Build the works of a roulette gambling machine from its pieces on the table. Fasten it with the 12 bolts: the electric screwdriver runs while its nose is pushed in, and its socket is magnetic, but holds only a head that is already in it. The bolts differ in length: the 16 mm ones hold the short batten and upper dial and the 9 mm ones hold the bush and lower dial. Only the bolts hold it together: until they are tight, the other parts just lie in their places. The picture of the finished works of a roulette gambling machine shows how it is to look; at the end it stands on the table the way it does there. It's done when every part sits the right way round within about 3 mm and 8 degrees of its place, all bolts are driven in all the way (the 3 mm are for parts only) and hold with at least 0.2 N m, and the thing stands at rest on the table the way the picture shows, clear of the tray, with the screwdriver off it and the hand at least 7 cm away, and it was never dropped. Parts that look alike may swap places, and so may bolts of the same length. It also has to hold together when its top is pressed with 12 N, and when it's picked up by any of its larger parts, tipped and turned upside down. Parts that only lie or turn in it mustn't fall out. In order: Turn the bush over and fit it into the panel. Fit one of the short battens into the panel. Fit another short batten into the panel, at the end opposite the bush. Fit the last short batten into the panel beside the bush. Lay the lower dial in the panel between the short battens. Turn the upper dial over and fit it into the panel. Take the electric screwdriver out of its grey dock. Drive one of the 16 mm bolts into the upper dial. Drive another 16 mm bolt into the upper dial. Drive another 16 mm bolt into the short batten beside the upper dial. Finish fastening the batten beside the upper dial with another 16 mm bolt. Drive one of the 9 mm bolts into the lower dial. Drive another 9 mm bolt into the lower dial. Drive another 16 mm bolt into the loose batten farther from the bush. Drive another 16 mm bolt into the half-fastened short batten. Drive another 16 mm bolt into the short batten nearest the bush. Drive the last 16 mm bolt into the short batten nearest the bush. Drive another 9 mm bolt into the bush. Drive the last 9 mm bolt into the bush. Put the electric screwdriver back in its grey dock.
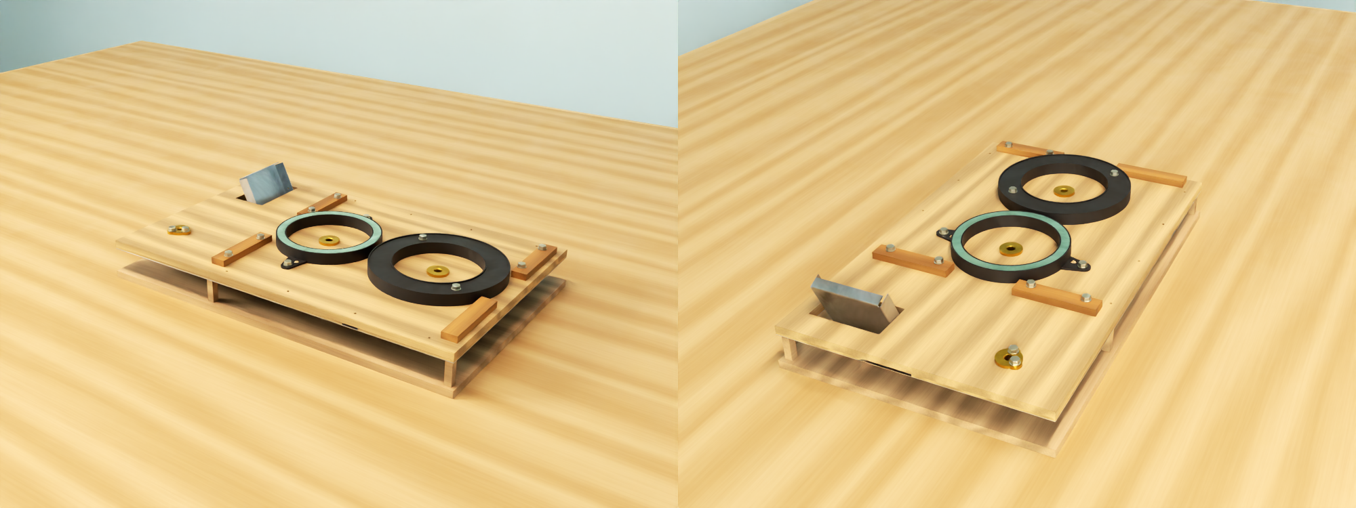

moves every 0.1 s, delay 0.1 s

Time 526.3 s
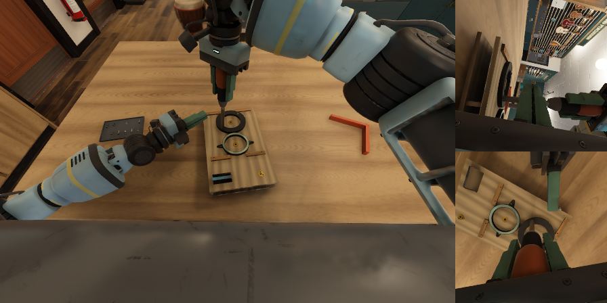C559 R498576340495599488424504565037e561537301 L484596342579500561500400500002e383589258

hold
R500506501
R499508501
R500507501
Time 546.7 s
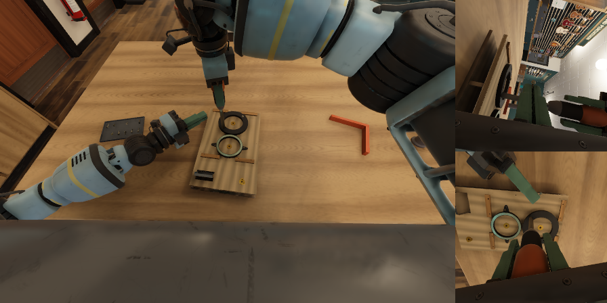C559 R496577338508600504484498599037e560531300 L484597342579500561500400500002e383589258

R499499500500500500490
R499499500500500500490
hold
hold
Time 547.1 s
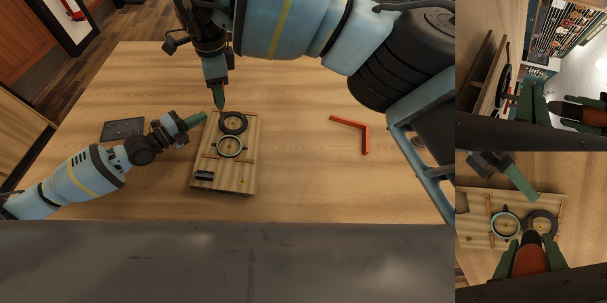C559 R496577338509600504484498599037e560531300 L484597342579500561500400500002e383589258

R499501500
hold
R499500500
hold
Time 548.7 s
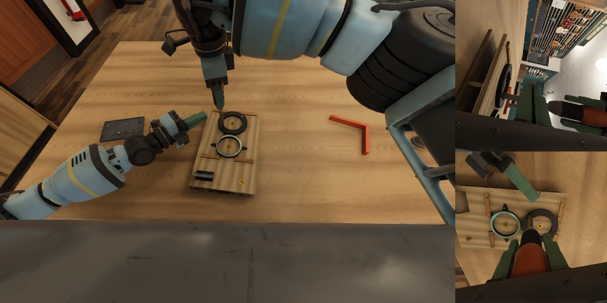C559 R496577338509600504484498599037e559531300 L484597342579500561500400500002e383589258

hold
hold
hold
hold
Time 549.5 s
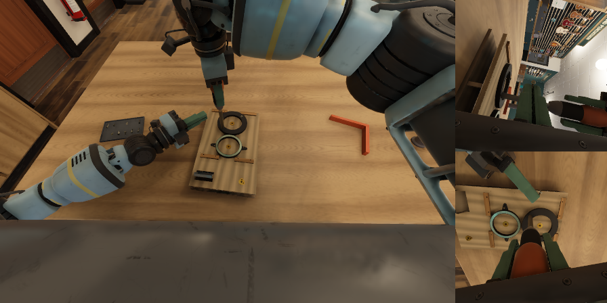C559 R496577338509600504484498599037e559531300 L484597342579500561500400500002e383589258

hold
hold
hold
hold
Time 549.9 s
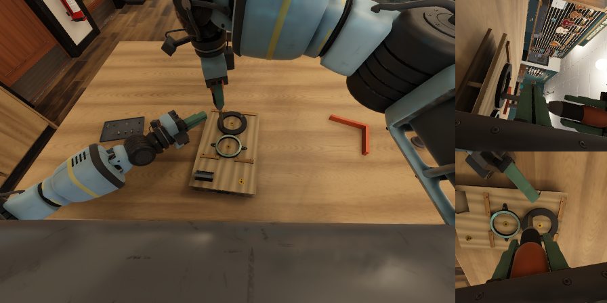C559 R496577338509600504484498599037e559531300 L484597342579500561500400500002e383589258

hold
hold
hold
hold
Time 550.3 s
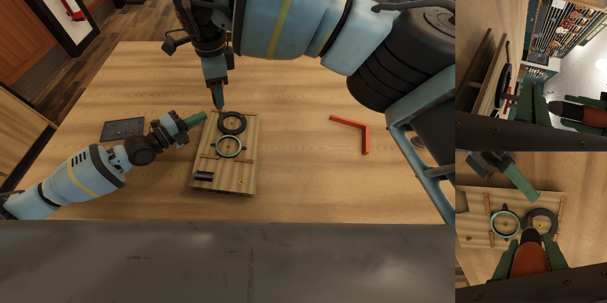C559 R496577338509600504484498599037e559531300 L484597342579500561500400500002e383589258

R500501500
R499500500
R499501500
R499500500
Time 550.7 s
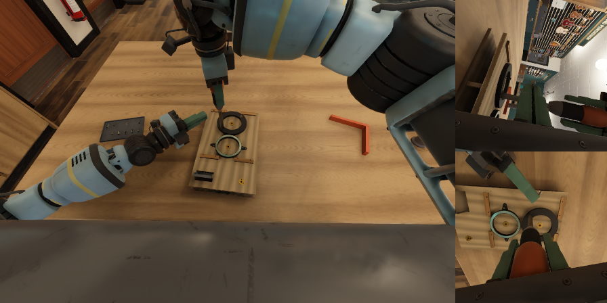C559 R496577338509600504484498599037e559531300 L484597342579500561500400500002e383589258

hold
hold
hold
hold
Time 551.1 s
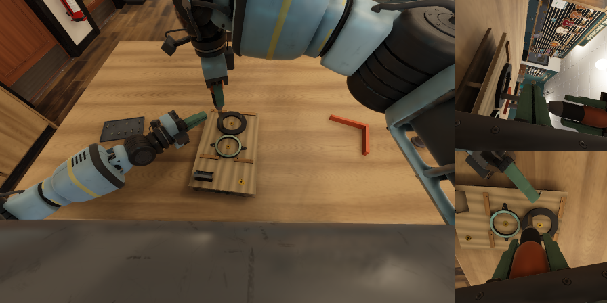C559 R496577338509600504484498599037e559531300 L484597342579500561500400500002e383589258

hold
hold
hold
hold
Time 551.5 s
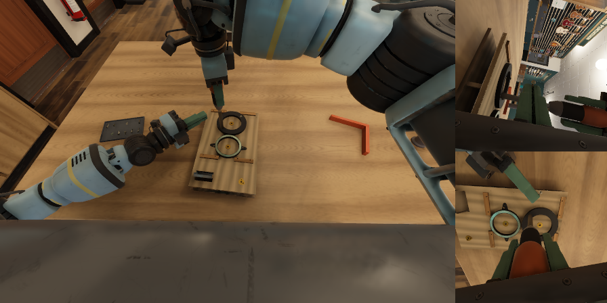C559 R496577338509600504484498599037e559531300 L484597342579500561500400500002e383589258

hold
hold
hold
hold
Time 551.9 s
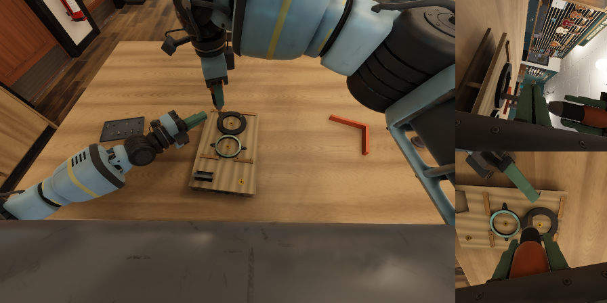C559 R496577338509600504484498599037e559531300 L484597342579500561500400500002e383589258

hold
hold
hold
hold
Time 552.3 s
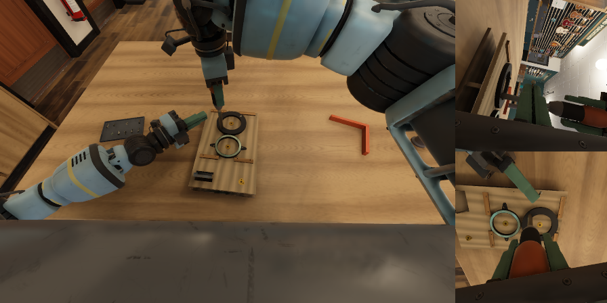C559 R496577338509600504484498599037e559531300 L484597342579500561500400500002e383589258

hold
hold
hold
hold
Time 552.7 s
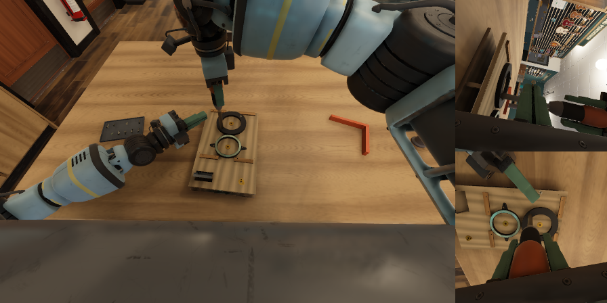C559 R496577338509600504484498599037e560531300 L484597342579500561500400500002e383589258

hold
hold
hold
hold
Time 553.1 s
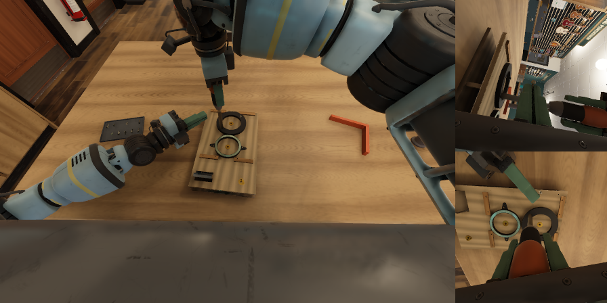C559 R496577338509600504484498599037e560531300 L484597342579500561500400500002e383589258

hold
R499501500
hold
hold
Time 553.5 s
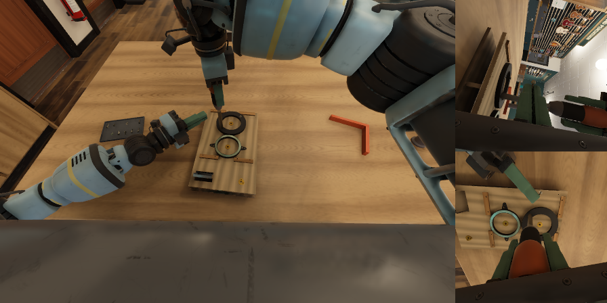C559 R496577338509600504484498599037e559531300 L484597342579500561500400500002e383589258

hold
hold
hold
hold
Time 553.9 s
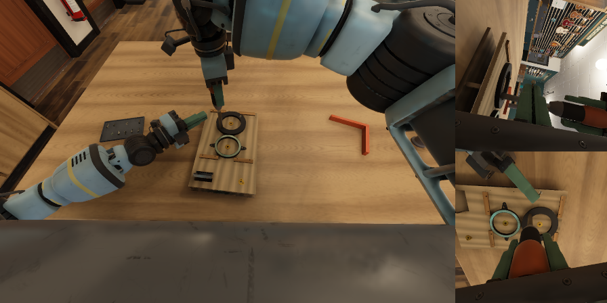C559 R496577338509600504484498599037e559531300 L484597342579500561500400500002e383589258

hold
hold
hold
hold
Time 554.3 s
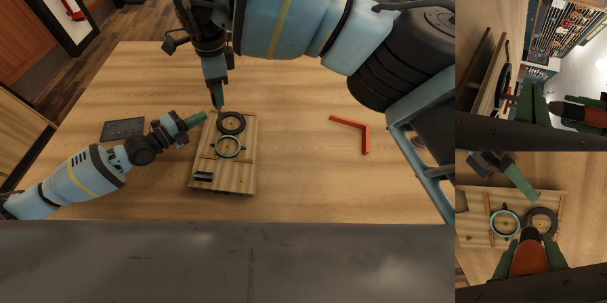C559 R496577338509600504484498599037e559531300 L484597342579500561500400500002e383589258

hold
hold
hold
hold
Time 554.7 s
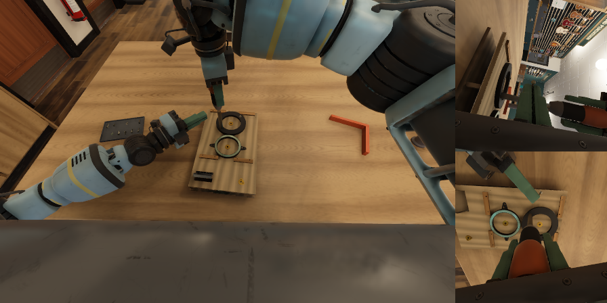C559 R496577338509600504484498599037e559531300 L484597342579500561500400500002e383589258

hold
hold
hold
hold
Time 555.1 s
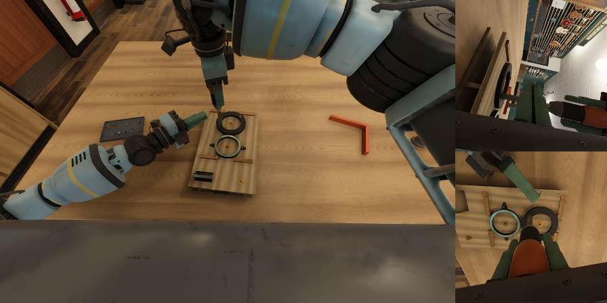C559 R496577338509600504484498599037e559531300 L484597342579500561500400500002e383589258

hold
hold
hold
hold
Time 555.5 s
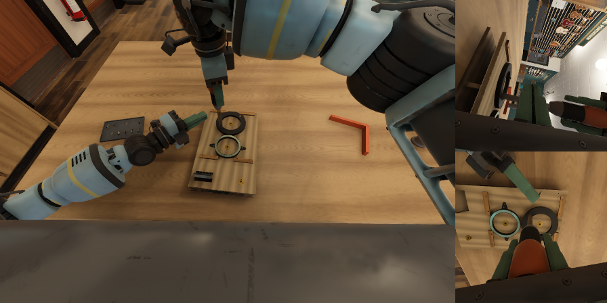C559 R496577338509600504484498599037e559531300 L484597342579500561500400500002e383589258

hold
hold
hold
hold
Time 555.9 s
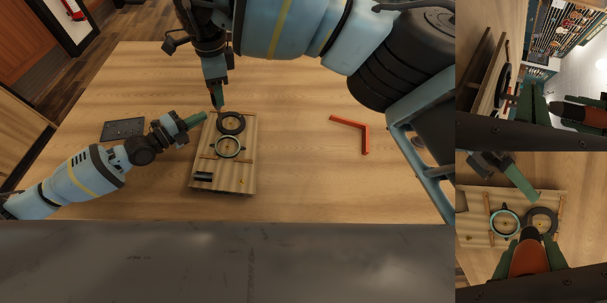C559 R496577338509600504484498599037e560531300 L484597342579500561500400500002e383589258

hold
hold
hold
hold
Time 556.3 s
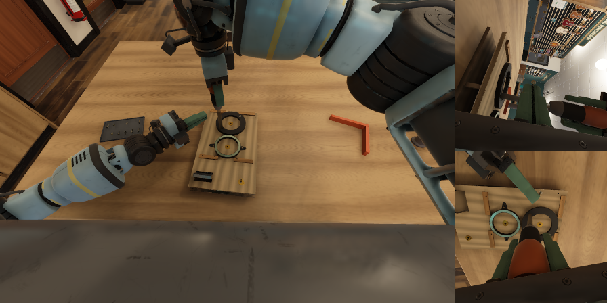C559 R496577338509600504484498599037e560531300 L484597342579500561500400500002e383589258

hold
hold
hold
hold
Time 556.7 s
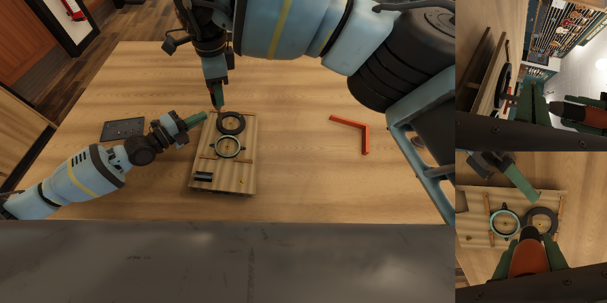C559 R496577338509600504484498599037e559531300 L484597342579500561500400500002e383589258

hold
hold
hold
L501500499501500502500
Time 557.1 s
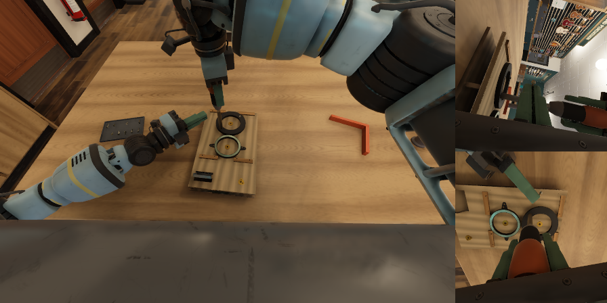C559 R496577338508600504484498599037e560531300 L484597342579500561500400500002e383589258

L503500498502499506500
L505501495504499512500
L507503492507499520500
L508504491509499528500
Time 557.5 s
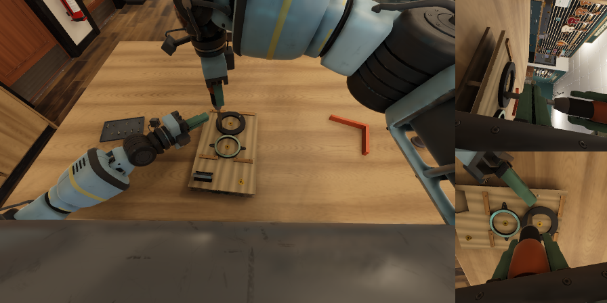C559 R496577338509600504484498599037e560531300 L486598340578511562519402493002e389598252

L509506489510499533500
L511506487510501535500
L512506485510504536500e512497521
L512506485508506536500
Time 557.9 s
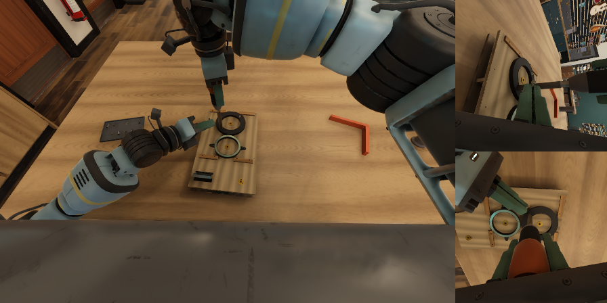C559 R496577338509600504484498599037e559531300 L491600334565539565565427479002e395601256

L513506484506508536500
L512506484505510536500
L511506484504512535500
L509508486502513532500
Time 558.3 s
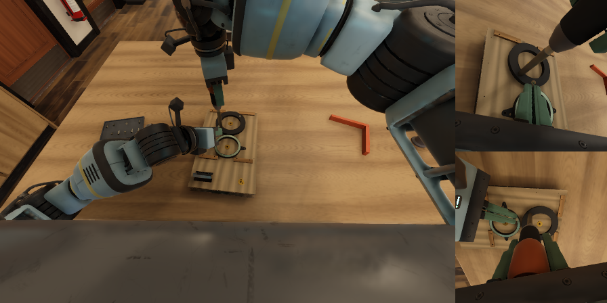C559 R496577338509600504484498599037e559531300 L496602327546564561588472462002e402593272

L506511488500512527500
L504514491499508519500
L503515494499504510500
L502514497500502504500
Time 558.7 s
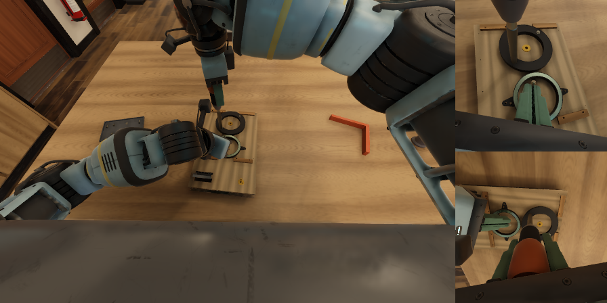C559 R496577338509600504484498599037e559531300 L499607323533576556587499451002e408589280

L501511499
L500506500
L500504501
L500504501499500501500
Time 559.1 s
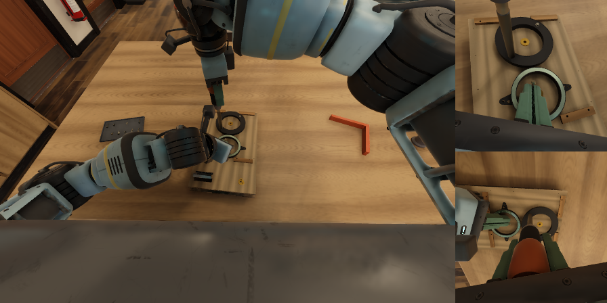C559 R496577338508600504484497599037e560531301 L499610322533576556586500450002e408590279

hold
hold
hold
hold
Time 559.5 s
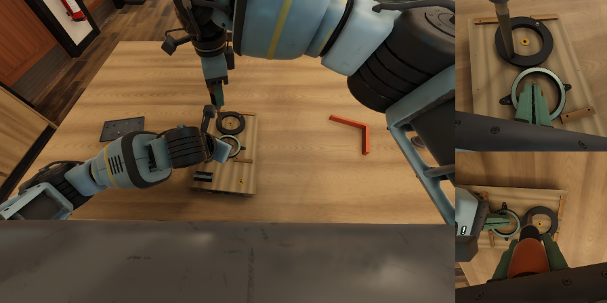C559 R496577338509600504484497599037e560531301 L499610322532577556586500450002e409589279

hold
L501505502
L501506502
L501507501
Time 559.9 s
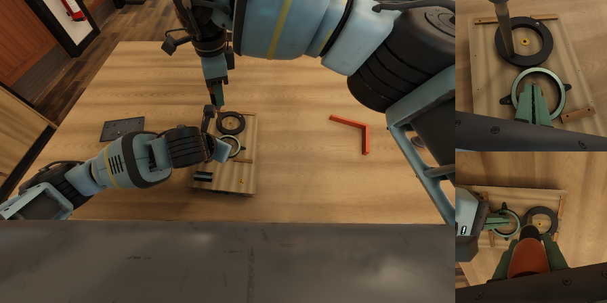C559 R496577338509600504484497599037e560531301 L499610323532577556586500450002e409589279

Le501505495
hold
hold
L501508501
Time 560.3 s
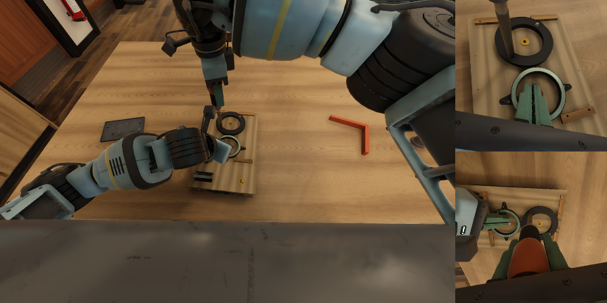C559 R494574335509600504484497599037e558528298 L497607320532576556586500450002e407587276

hold
hold
R500500501 L501509501
L500510502
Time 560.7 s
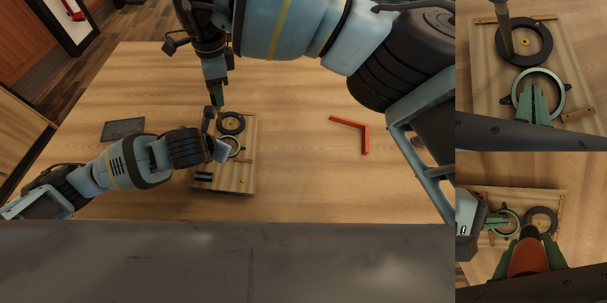C559 R495576343509599504484497599037e558530305 L498609327533576556586500449002e407589284

hold
hold
hold
hold
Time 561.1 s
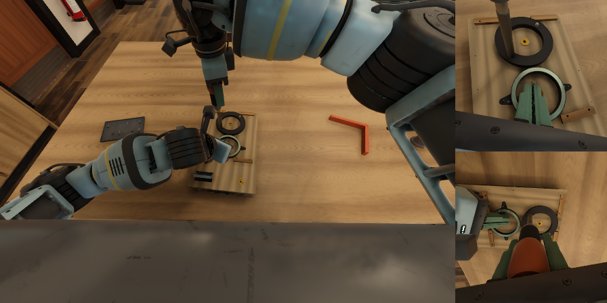C559 R495576343509599504485497599037e558530305 L498609328533576556586500449002e407589284

hold
L500511502
L500512501
hold
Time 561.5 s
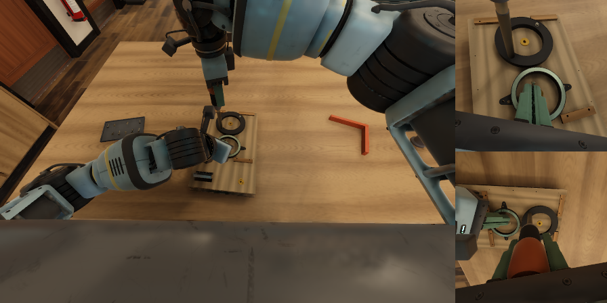C559 R495576343509600504485497599037e559530305 L498609328533576556586500449002e407589284

hold
hold
hold
hold
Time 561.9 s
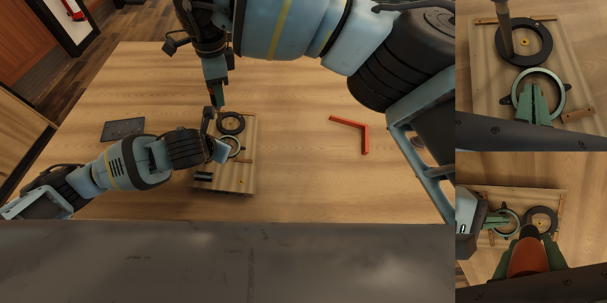C559 R495576343509599504484497599037e558530305 L498609328533575556586500449002e407589284

hold
hold
hold
hold
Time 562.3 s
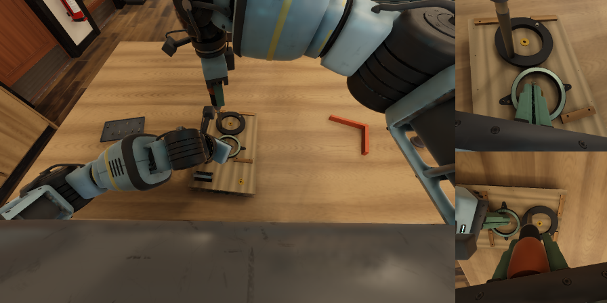C559 R495576343509599504485497599037e558530305 L498609328534575556586500449002e407589284

hold
hold
hold
hold
